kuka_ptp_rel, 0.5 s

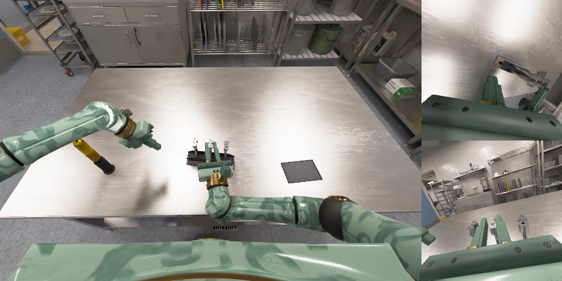R joints 33 16 -91 91 -40 -91 134, 444 0 929, 99 14 5, 15 -99 -4, 18. L joints 52 51 -68 93 107 -70 56, 460 203 902, 5 -50 -86, 9 -86 50, 0. Torso joints 404. Base. Head 0 55. Camera 117 0 1430, 57 0 -82, 0 -100 0

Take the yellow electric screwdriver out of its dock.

R: PTP_REL {A1 -0.21, A2 0.55, A3 0.11, A4 1.42, A5 0.14, A6 -0.37, A7 -0.70}
R: GRIP(14.1)
L: PTP_REL {A1 0.76, A2 0.96, A3 -0.15, A4 0.82, A5 -0.03, A6 -1.51, A7 -0.48}
L: GRIP(0.3)
